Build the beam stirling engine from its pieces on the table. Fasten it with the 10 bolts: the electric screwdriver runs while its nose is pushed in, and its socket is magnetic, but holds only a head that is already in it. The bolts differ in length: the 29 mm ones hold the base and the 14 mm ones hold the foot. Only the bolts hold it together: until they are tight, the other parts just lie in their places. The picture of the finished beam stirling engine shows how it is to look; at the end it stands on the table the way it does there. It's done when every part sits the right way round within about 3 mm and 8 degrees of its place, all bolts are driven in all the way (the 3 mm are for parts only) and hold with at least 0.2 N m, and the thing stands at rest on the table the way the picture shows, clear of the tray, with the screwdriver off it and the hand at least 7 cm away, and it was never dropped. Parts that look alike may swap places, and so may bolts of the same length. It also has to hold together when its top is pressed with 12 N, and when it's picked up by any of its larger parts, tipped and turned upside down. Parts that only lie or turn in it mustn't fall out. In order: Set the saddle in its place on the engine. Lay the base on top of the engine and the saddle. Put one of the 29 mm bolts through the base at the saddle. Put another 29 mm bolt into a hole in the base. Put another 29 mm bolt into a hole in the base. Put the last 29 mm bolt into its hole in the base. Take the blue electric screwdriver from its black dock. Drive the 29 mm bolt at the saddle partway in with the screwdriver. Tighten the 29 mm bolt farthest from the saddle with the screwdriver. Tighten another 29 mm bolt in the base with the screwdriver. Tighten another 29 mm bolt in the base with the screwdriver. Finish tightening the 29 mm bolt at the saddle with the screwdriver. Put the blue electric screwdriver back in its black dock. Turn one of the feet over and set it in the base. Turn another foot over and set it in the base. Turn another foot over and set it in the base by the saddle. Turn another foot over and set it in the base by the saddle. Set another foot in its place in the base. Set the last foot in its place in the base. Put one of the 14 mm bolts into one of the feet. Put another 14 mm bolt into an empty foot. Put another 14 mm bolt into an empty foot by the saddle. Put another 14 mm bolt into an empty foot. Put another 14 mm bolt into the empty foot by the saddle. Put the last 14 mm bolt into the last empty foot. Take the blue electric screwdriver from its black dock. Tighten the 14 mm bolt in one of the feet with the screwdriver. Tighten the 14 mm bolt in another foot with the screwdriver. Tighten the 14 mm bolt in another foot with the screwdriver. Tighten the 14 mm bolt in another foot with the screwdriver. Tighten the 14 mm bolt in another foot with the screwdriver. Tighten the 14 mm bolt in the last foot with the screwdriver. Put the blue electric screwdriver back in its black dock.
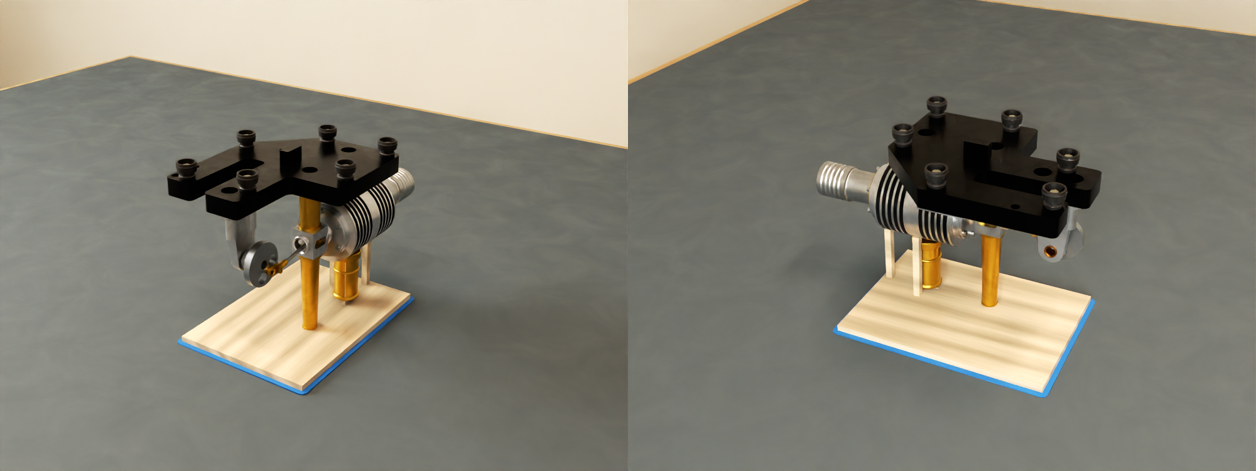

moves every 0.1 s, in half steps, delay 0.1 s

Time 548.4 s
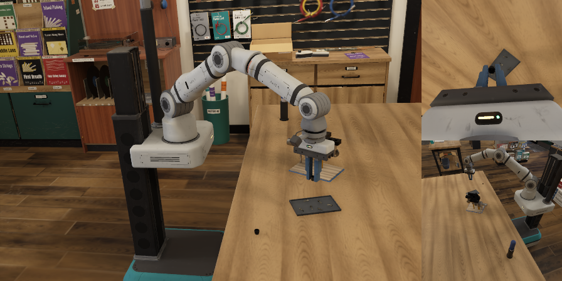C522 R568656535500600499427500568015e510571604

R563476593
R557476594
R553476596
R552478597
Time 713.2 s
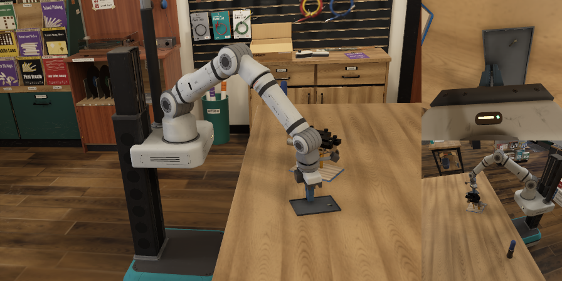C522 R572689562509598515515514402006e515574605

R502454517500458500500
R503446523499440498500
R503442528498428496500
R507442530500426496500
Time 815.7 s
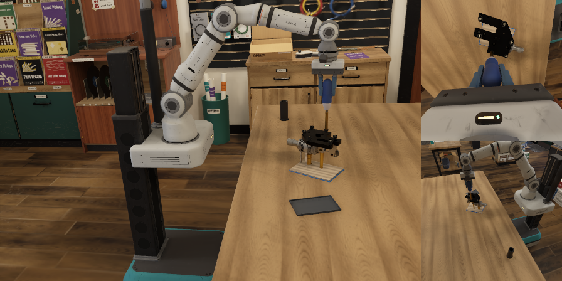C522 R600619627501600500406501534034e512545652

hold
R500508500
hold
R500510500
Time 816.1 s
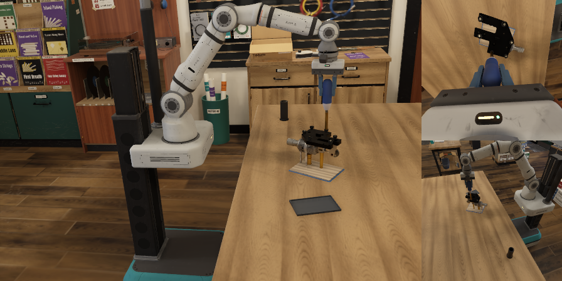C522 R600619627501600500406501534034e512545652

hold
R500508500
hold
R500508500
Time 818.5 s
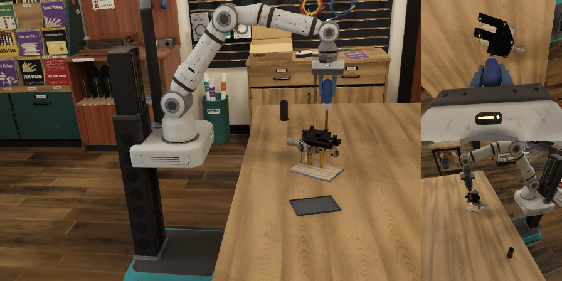C522 R600619627500600500406500534034e512545652

R498478501
R493470495500498500500
R484470486
R463478470500496500500
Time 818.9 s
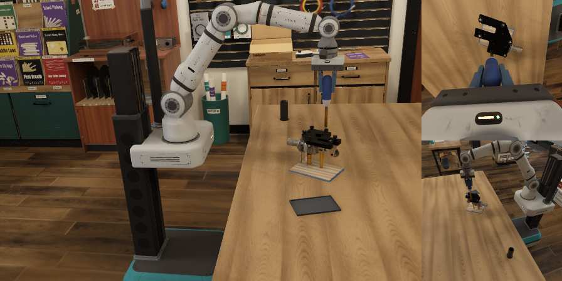C522 R599615626500600500406500534034e511544652

R443486456498494501500
R433492447497494499500
R440496451
R451500458498496501500
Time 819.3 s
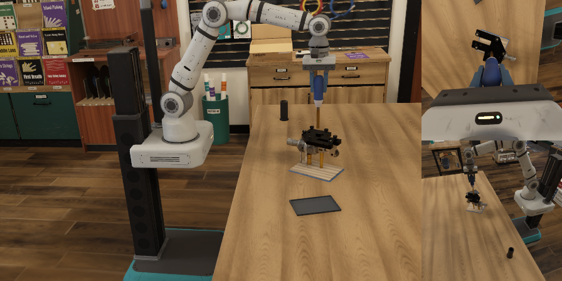C522 R588613617501600499405501530034e503540650

R461498464498496501500
R473500476
R484504486500498500500
hold
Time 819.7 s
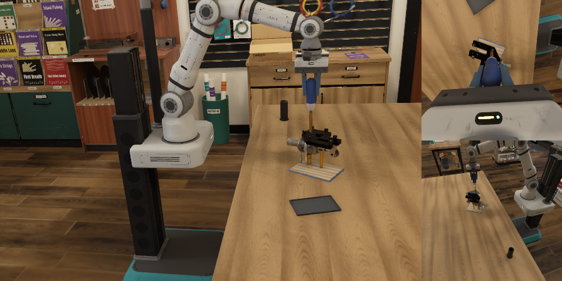C522 R581614611500600498404501529034e498537649

hold
R500498500
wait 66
R497500499
R497502499
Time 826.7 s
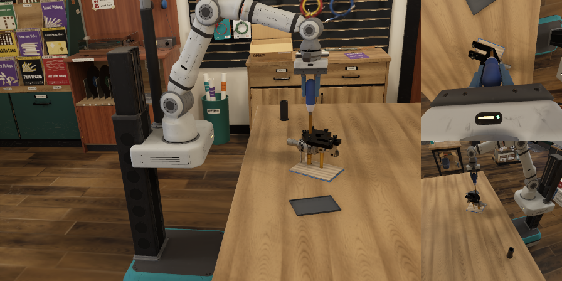C522 R581614610500600498404501528034e497537649

R497504499
R497504499
R497504499
R497502499
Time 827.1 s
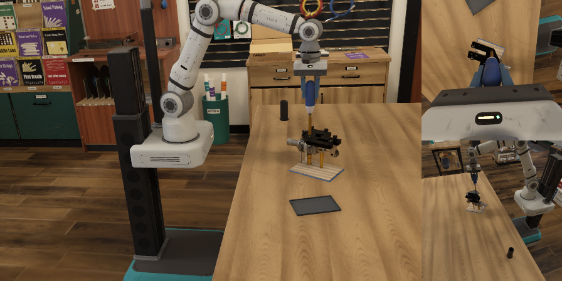C522 R580616610500600498404501528034e497537648

R497500499
hold
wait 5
R500500500
hold
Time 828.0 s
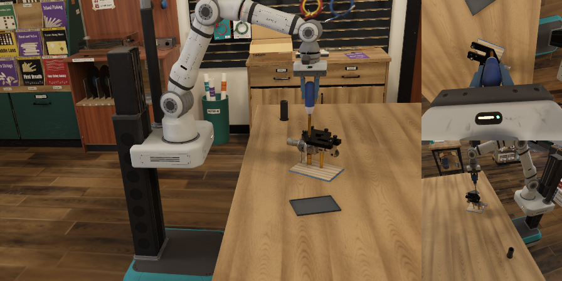C522 R580616610500600498404501528034e497537648

R498502501
hold
R498500501
R500500500
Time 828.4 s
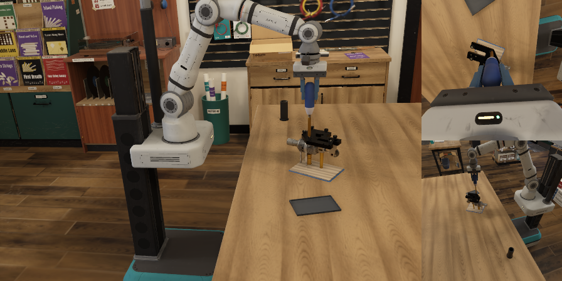C522 R580617610500600498404501528034e497537648

R500502500
R500502500
hold
R500500500
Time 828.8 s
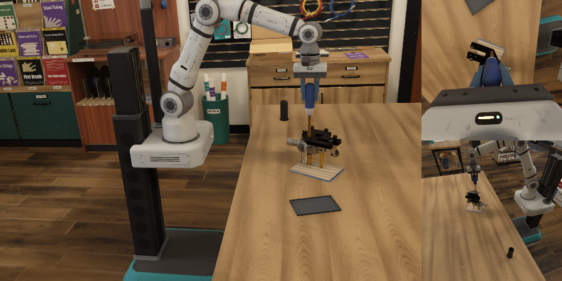C522 R580617610500600498404501528034e497537648

hold
hold
hold
hold
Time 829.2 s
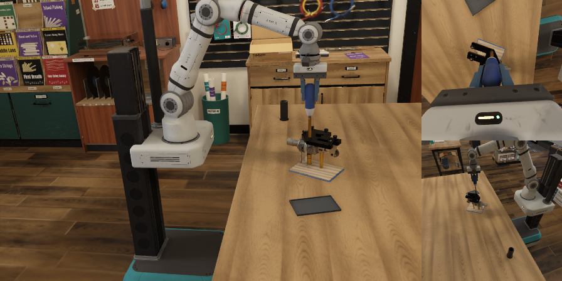C522 R580618610500600498404501528034e497537648

hold
hold
hold
R500498500
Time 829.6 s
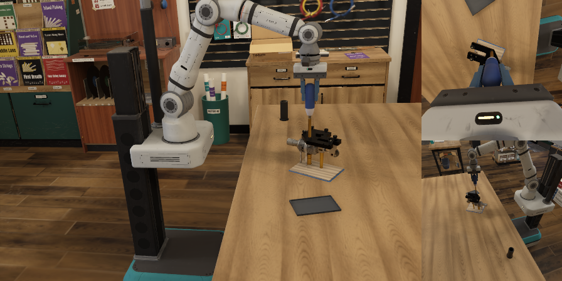C522 R580618610500600498404501528034e497537648

hold
R499498498
R499498498
hold
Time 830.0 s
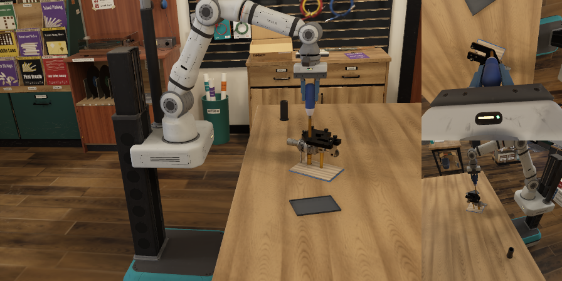C522 R580618610500600498404501528034e497537648

R500498500
hold
R500498500
hold
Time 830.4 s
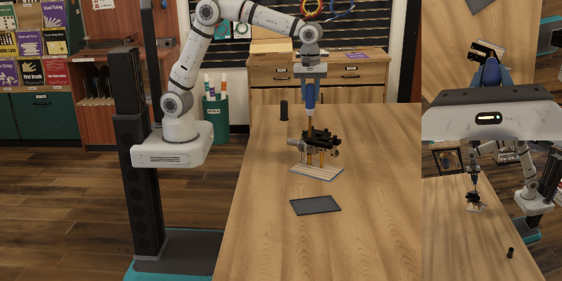C522 R580618609500600498404501528034e498537648

hold
hold
hold
hold
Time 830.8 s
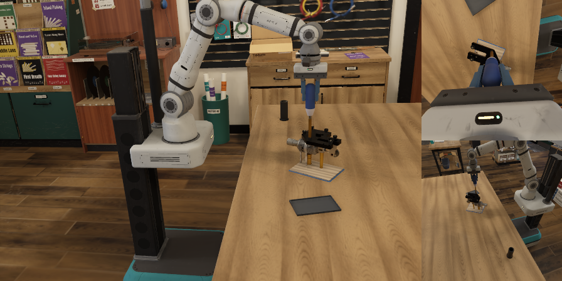C522 R580618609500600498404501528034e498537648

hold
R500502500
R500506500
R500510500
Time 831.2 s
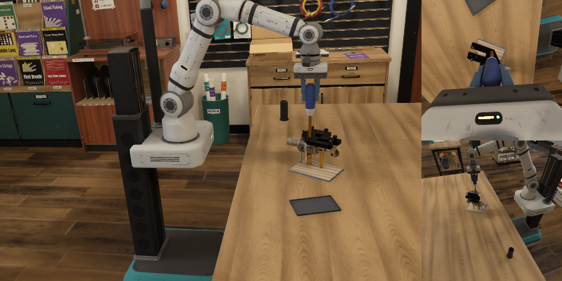C522 R580618609500600498404501528034e498537648

R500512500
hold
hold
hold
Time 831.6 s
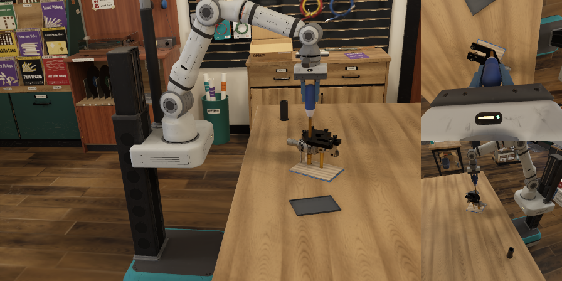C522 R580619609500600498404501528034e498538648

hold
R500508500
hold
hold
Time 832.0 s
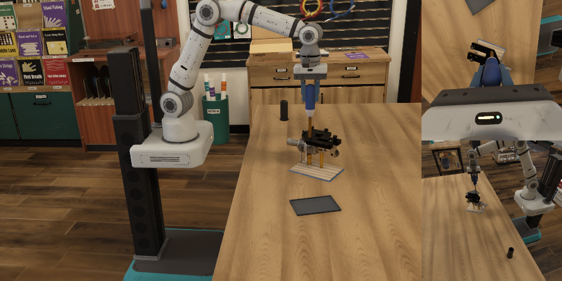C522 R580619609500600498404501528034e498538648

hold
R500508500
hold
hold
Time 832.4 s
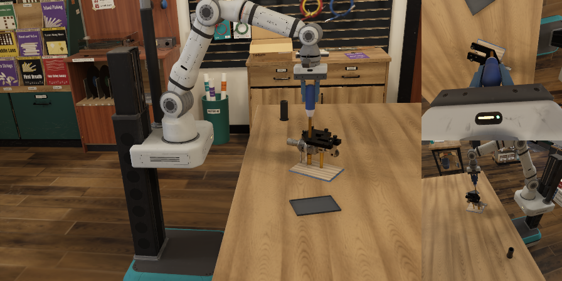C522 R580619609500600498404501528034e498538648

R500508500
hold
hold
R500508500
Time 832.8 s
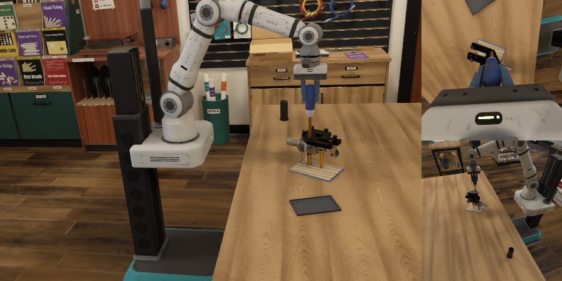C522 R580619609500600498404501528034e498538648

hold
hold
R500508500
hold
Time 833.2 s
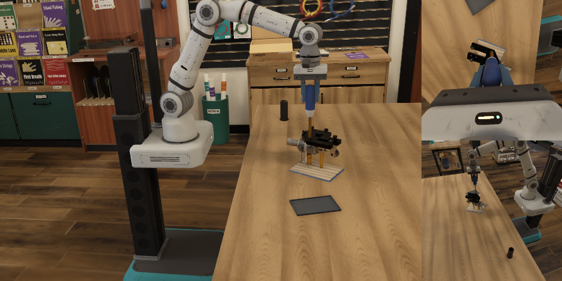C522 R580619609500600498404501528034e498538648

R500510500
hold
R500508500
hold
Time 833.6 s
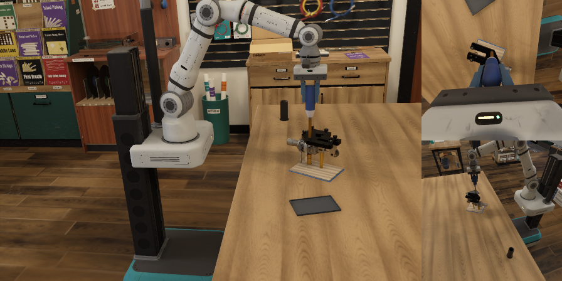C522 R580619609501600498404501528034e498538648

hold
hold
R500508500
hold
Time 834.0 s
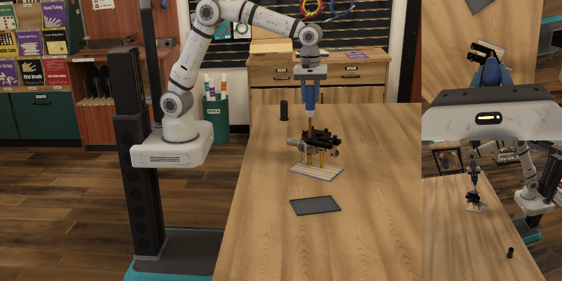C522 R580619609501600498404501528034e498538648

hold
hold
hold
hold
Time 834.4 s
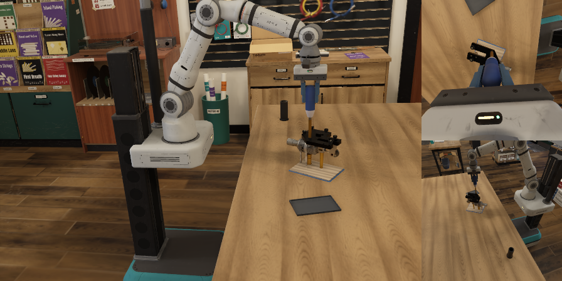C522 R580619609501600498404501528034e498538648

hold
R500508500
hold
hold
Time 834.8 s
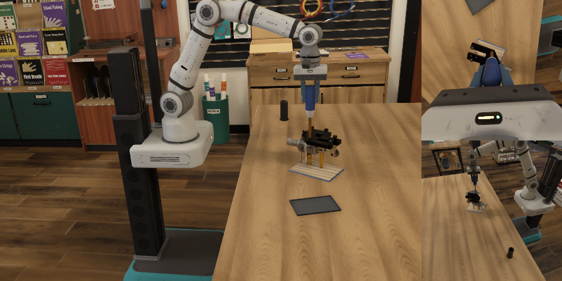C522 R580619609501600498404501528034e498538648

R500508500
hold
hold
R500508500
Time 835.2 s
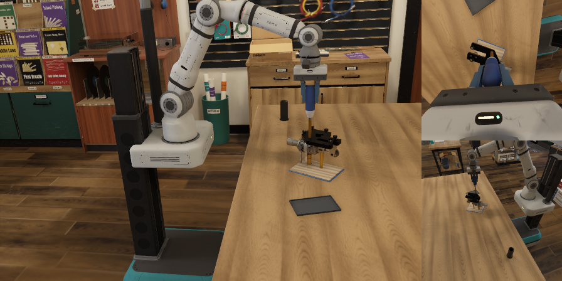C522 R580620609501600498404501528034e498538648

hold
hold
R500508500
hold
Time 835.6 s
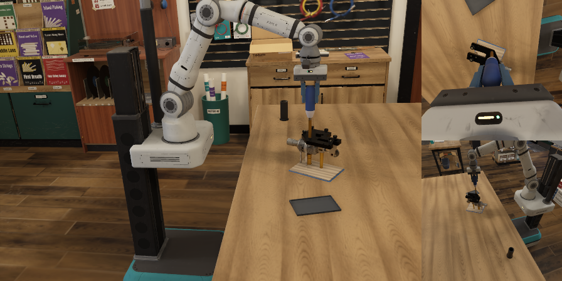C522 R580620609501600498404501528034e498538648

R500510500
hold
R500508500501500502500
hold
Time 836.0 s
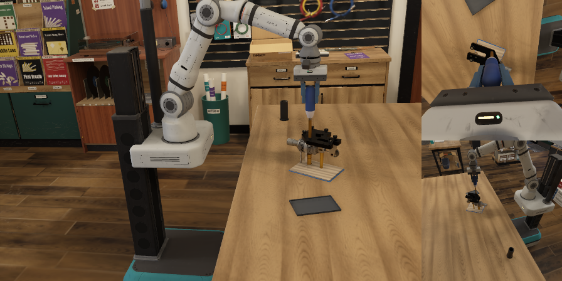C522 R580620609501600498404501528034e498538648

hold
hold
hold
hold
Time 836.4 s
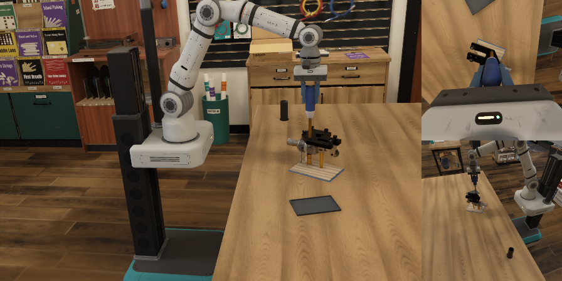C522 R580620609500600498404501527034e498538648

hold
hold
hold
hold
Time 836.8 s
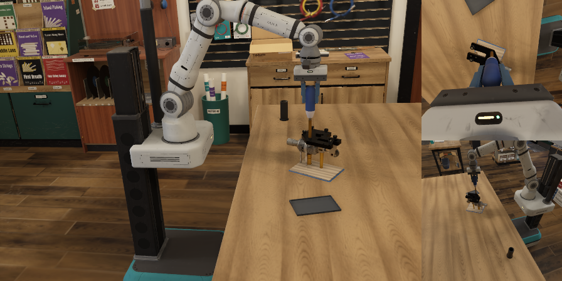C522 R580620609500600498404501528034e498538648

hold
hold
hold
R500502500
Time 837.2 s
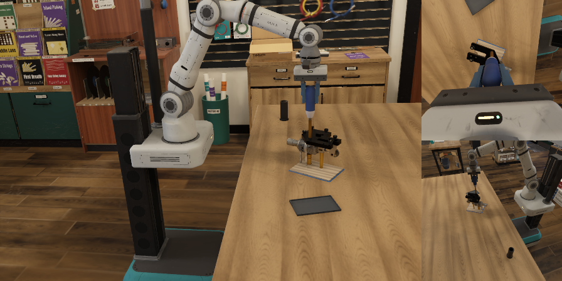C522 R580620609500600498404501528034e498538648

R500490500
R499482498
R497480499
R504476495500498500500
